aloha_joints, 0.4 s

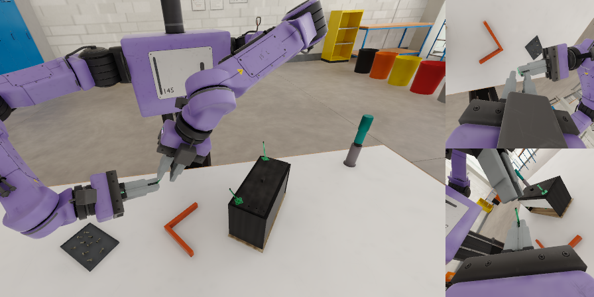R joints 83 67 71 99 11 -78 127, 428 -157 992, -23 95 -22, 82 7 -57, 4. L joints 111 11 67 85 -21 -64 65, 454 -116 1039, -22 -48 -85, -6 -86 51, 18. Torso joints 789. Base. Camera 824 -102 1334, -79 25 -56, 33 94 -4
[1.937, 0.184, 1.165, 1.478, -0.363, -1.118, 1.128, 0.19, 1.457, 1.163, 1.240, 1.731, 0.189, -1.366, 2.210, 0.04, 0.789, 0.000, 0.000, 0.000]

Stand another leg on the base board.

[1.936, 0.184, 1.165, 1.477, -0.362, -1.120, 1.127, 0.19, 1.451, 1.125, 1.245, 1.705, 0.227, -1.366, 2.206, 0.00, 0.789, 0.000, 0.000, 0.000]
